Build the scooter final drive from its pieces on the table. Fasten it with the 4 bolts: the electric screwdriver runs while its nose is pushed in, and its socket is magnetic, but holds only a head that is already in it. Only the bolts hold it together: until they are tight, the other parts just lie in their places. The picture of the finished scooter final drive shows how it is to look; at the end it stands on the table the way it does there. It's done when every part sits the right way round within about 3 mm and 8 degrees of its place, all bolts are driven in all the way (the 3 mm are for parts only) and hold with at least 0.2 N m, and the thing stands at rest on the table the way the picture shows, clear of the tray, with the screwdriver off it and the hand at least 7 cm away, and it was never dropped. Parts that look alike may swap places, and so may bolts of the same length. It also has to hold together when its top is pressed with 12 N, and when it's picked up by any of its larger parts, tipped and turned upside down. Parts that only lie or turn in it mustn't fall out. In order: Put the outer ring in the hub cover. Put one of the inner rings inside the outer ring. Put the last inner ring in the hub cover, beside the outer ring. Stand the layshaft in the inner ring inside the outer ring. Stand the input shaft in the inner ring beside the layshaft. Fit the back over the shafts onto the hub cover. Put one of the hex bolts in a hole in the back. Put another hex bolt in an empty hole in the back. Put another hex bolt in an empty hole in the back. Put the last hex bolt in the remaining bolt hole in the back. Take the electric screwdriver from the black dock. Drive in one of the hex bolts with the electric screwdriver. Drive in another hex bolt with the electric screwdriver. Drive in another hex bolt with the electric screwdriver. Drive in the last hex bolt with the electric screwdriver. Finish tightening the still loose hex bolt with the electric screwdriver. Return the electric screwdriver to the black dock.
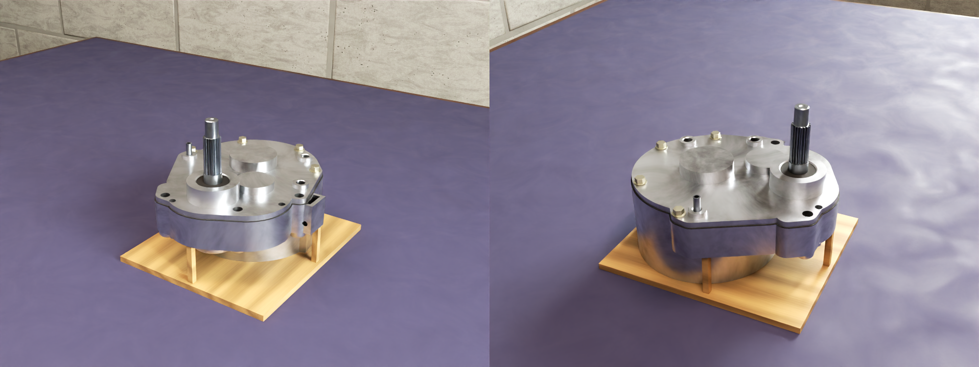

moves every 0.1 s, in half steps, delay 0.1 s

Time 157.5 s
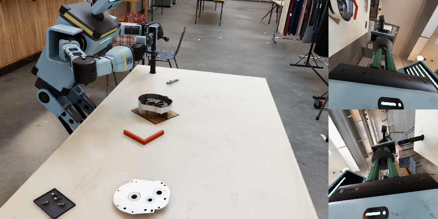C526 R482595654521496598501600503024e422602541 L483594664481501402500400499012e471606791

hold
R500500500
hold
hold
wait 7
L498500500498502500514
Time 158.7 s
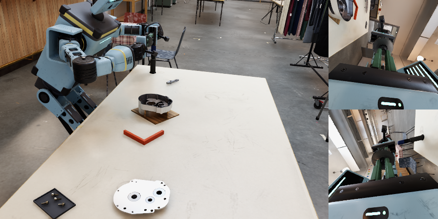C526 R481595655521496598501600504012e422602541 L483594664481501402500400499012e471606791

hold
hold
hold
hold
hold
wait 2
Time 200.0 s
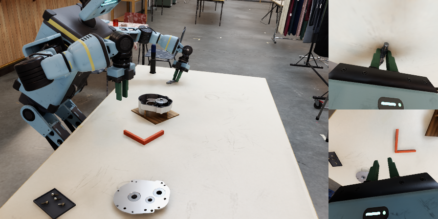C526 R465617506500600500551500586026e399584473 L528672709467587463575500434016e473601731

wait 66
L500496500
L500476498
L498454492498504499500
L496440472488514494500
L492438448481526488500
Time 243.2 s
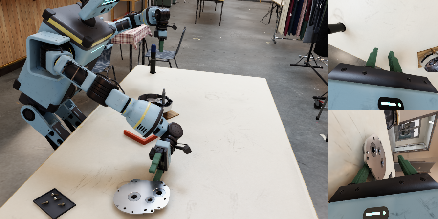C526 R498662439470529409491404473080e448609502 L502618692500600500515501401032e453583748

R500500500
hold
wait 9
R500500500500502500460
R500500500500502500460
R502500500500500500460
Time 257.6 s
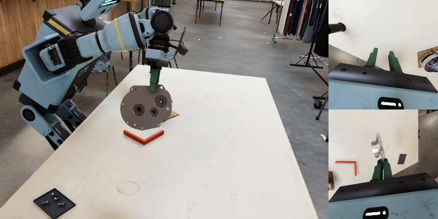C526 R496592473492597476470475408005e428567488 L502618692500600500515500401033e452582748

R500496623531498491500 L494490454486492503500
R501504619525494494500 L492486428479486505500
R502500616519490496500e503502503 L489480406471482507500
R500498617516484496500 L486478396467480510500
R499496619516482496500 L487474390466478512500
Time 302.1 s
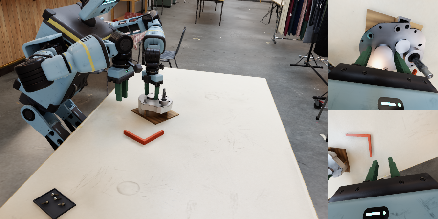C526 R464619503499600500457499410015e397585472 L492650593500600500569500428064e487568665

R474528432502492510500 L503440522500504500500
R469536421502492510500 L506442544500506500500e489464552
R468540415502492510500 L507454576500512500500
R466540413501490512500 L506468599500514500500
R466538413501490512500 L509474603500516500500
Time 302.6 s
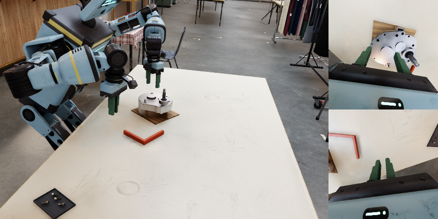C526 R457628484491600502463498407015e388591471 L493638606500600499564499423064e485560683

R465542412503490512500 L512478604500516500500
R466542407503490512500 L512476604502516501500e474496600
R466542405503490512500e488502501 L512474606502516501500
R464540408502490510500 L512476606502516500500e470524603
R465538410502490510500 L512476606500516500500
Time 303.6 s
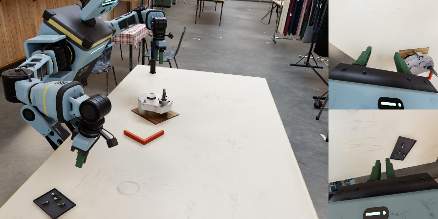C526 R438650434469595506481500402015e390594471 L499624663500600499538499407064e465571736

R467546421502490508500 L513476602502516501500
R473548447499494506500 L512476598502514500500
R479546470499496504500 L509480584500512500500
R483542488 L504486563500508500500
R487530497 L502492536502506500500
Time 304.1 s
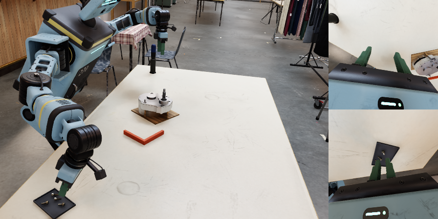C526 R429663419462592506487500401015e398598472 L502618690500600499525499403064e452578747

R496514499 L501496514
hold
hold
hold
hold
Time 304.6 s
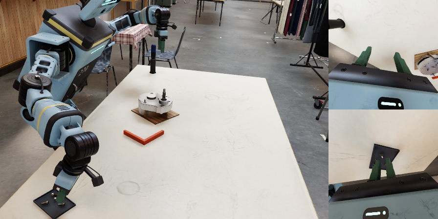C526 R429665419463593505487500401015e398599472 L502617692500600500523500403064e452579748

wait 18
R502504501
R506510501
R506512501500498500500
R506510501
R506508501500498500500
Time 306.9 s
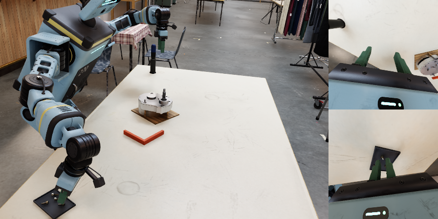C526 R430667419463593505488500401015e399600472 L502617692500600500523500403064e452579748

R504510501
R498510500
R496510499
R496510499
R496510501
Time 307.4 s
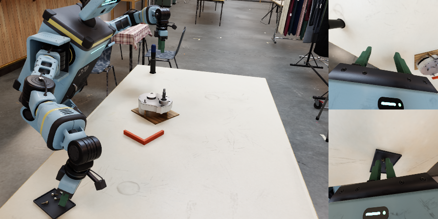C526 R430670419463593505488500401015e400601472 L502617692500600500523500403064e452579748

R496510501
R496512501
R497510503
hold
hold
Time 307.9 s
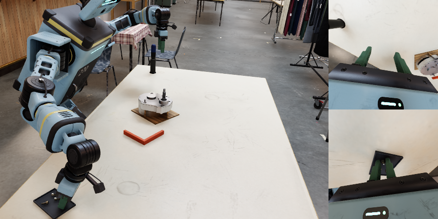C526 R429672420462593505488500401015e399601472 L502617692500600500523500403064e452579748

hold
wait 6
R500500500500500500485
hold
hold
hold
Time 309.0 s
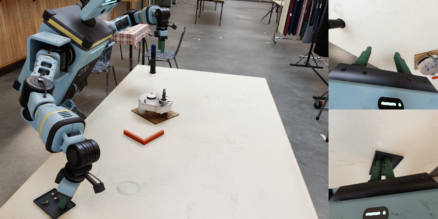C526 R429672420463593505488500401011e399601472 L502617692500600500523500403064e452579748

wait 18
R500492500
R502472500
R507456511501498498500
R512450536507494494500
R520452561510492491500
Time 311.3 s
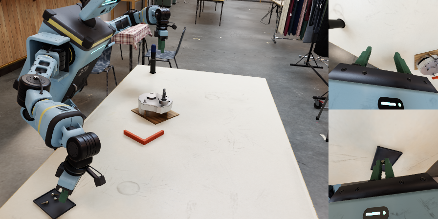C526 R431663425465594506491503400011e394598471 L502617692500600500523500403064e452579748

R532468585515490486500
R538482602517488484500
R539490606519488483500
R539490608518488481500
R540488610518486481500
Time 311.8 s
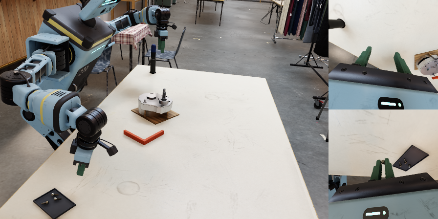C526 R441658452479596516504517402011e382596471 L502617692500600500523500403064e452579748

R540486610516486482500
R542488609516486482500
R542488609516488480500
R542488609516488480500
R540488610515486478500
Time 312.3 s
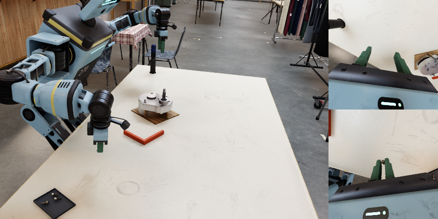C526 R452654481493596527521528406011e379595471 L502617692500600500523500403064e452579748

R542490611515486478500
R541490607513486478500
R541488607513486478500
R541486606513488478500e524494499
R541488607513488478500 Le500506500
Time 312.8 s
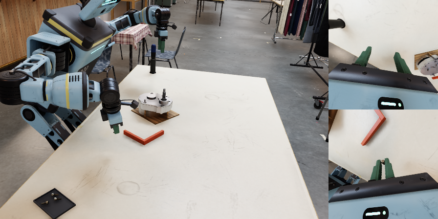C526 R462651508507593537537532413011e383595471 L502617692500600500523500403064e452578748

R541488607511488477500e537496500
R541488606511488477500 Le500506500
R546482602511488475500e550488503
R543490607509488477500 L499504502e502510500
R546482609509488475500e563490508
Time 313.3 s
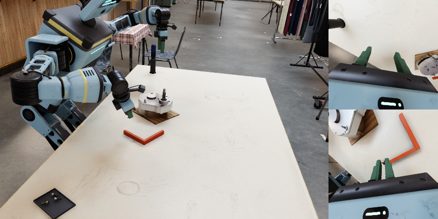C526 R473647536521586547554530421011e395595471 L502617692500600500523500403064e452579748

R542490611509488475500
R544482609508490473500
R537488608509490475500e575500522
R539484606508490473500
R539482606506490474500
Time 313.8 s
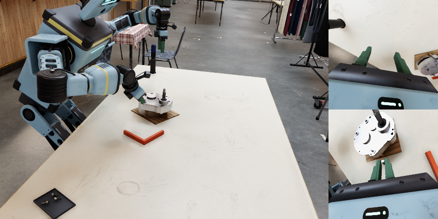C526 R484644566534576556568521430011e416595477 L502617692500600500523500403064e451579748

R540482604506490474500e583506538
R539482606506490474500
R539484606506492474500
R538484604506492474500
R536496594505494476500e567532558
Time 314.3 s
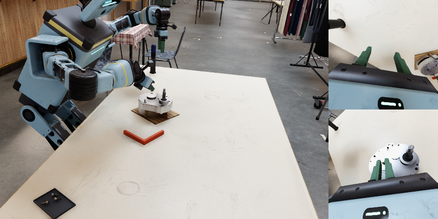C526 R495639598546562564578506438011e438599490 L502617692500600500523500403064e452580748

R531518573504496481500
R522536550503496485500
R512542524
R506534507e504524509
hold
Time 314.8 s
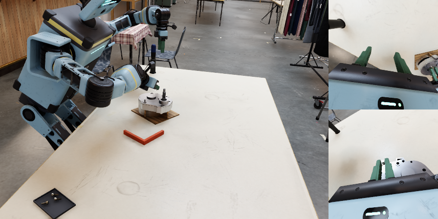C526 R499646607549557566580501440011e445609498 L502617692500600500523500403064e452579748

R500506500
hold
hold
hold
R500500500
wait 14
R502508500
R504518501
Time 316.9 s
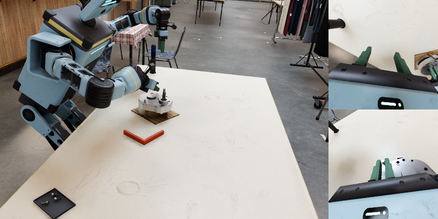C526 R499647607550557566580501440011e445609499 L502617692500600500523500403064e452579748

R504518501
R502510500
R500504500
R500504500
R500504500
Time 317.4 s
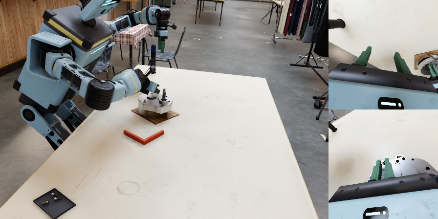C526 R499651607550557566580501439011e445611499 L502617692500600500523500403064e452579748

hold
hold
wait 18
R500502500
R500502500500500500515
R500502500500500500507
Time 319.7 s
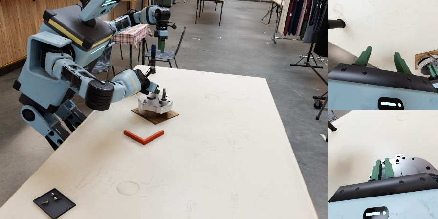C526 R499651607550557566580501440019e445612499 L502617692500600500523500403064e452579748

hold
hold
hold
hold
hold
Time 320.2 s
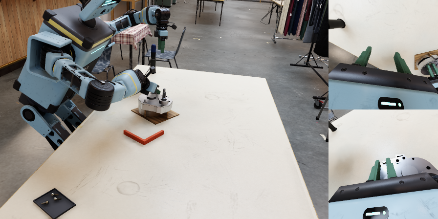C526 R499651607550557566580501440018e445612499 L502617692500600500523500403064e452579748

hold
hold
hold
hold
hold
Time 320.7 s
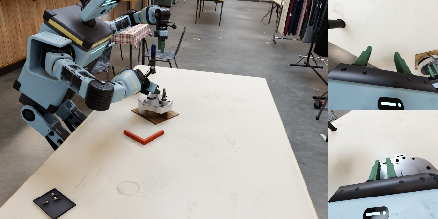C526 R499651607550557566580501440018e445612499 L502617692500600500523500403064e452579748

hold
hold
hold
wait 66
R500496500
R500480500
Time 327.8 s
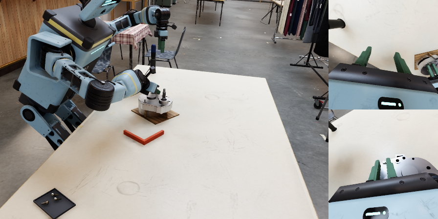C526 R499651607549557566580501440018e445612499 L502617692500600500523500403064e452579748

R499462496500500500497e501470494
R491452478499502504500
R481452455496502511500
R471472429494504518500e458440452
R463494410493504522500
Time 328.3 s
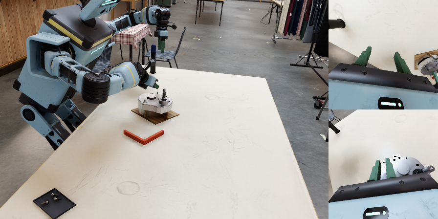C526 R494641595545563563578506437015e440600492 L502617692500600500523500403064e451579748

R459508403493504524500
R457512401492504527500
R459512401492506527500e426476455
R459514403489506525500
R459516403489506525500
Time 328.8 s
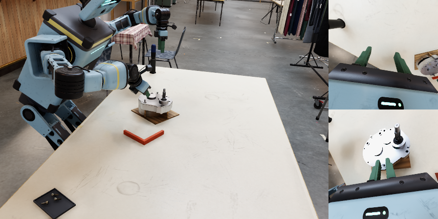C526 R483644568532577555571519432015e420593478 L502617692500600500523500403064e451579748

R459516401489506525500
R460516396489506525500
R459514394489506525500
R458514397489508523500e435496484
R456514397487508524500
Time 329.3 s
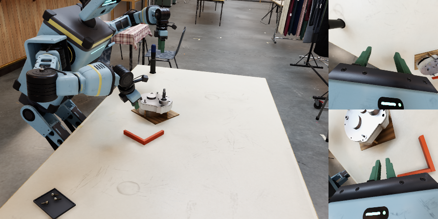C526 R473647543519586547562526426015e400593472 L502617692500600500523500403064e452579748

R458512397487508524500
R460512396487508524500
R458512399487508524500
R454510400485508524500
R452510400485508524500
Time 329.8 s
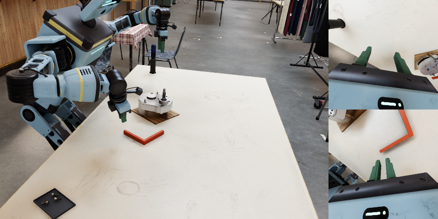C526 R461649516503593536550530419015e387594471 L502617692500600500523500403064e452580748

R454510400485508524500
R456512397485510522500
R456514397485510522500
R455512395483508522500
R457508395483508522500
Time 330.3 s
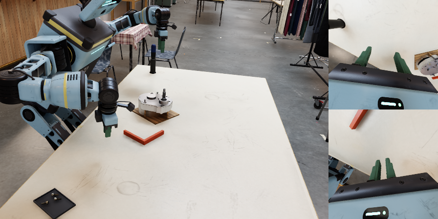C526 R448652486484596522536527411015e380595471 L502617692500600500523500403064e452580748

R457508395485510522500
R457508395482510521500
R458508397482508521500
R458506397482508521500
R457506395480508521500
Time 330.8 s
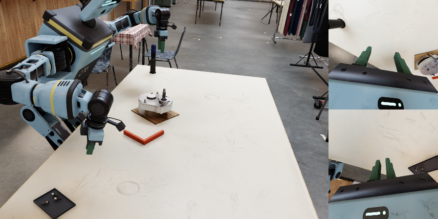C526 R436654458468594511524519405015e379596471 L502617692500600500523500403064e452580748

R457506395480508521500e514494499
R457508395480508519500
R455510395480508519500
R456512397480506519500
R457512403481506517500
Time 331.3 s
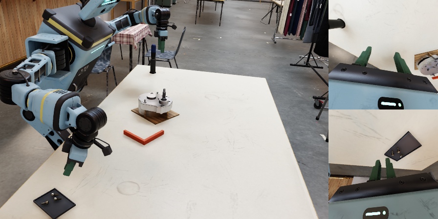C526 R424656431452588499514506401015e384596471 L502617692500600500523500403064e451579748

R458522425485504514500e522500499
R462532449490502509500 Le502506500
R470536470493500504500
R478532485 L500500500
R490518492498500500500
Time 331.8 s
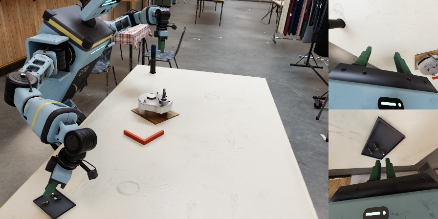C526 R416664421448585494512501401015e387598471 L502617692500600500523500403064e452580748

hold
hold
hold
hold
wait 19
R502506501
